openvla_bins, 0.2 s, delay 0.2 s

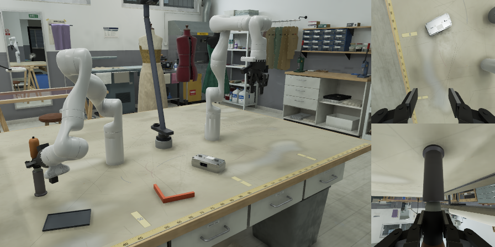R -587 155 1169, -70 25 67, -64 21 -74, 30. L 346 -164 1449, 0 96 27, -47 -24 85, 58. Camera 599, 0 -96 -27

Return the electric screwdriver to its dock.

128 129 128 128 128 128 172 128 128 128 128 128 128 173
